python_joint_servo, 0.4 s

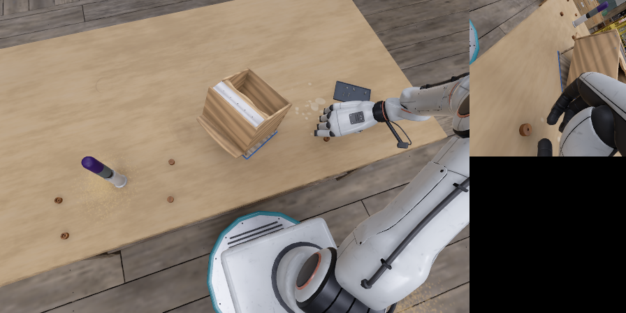R joints 55 45 98 -116 -75 26, 466 -328 38, 35 -4 -94, 11 99 0, 14, tips 24 42 155, 25 91 157, 9 62 105, -14 57 94, -30 56 85. Torso joints 547. Base. Camera 195 156 838, 32 -13 -94, -31 -95 3
arm.servo_j([0.955, 0.791, 1.715, -2.026, -1.310, 0.455])
arm.gripper.move(0.014)
arm.move_thumb(0.024, 0.042, 0.155)
arm.move_index(0.025, 0.091, 0.157)
arm.move_middle(0.009, 0.062, 0.105)
arm.move_ring(-0.014, 0.057, 0.094)
arm.move_little(-0.030, 0.056, 0.085)
torso.move(0.547)
base.move(0.000, 0.000, 0.000)

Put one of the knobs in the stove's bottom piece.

arm.servo_j([1.062, 0.801, 1.845, -1.797, -1.287, -0.003])
arm.move_index(0.024, 0.091, 0.157)
arm.move_middle(0.009, 0.062, 0.106)
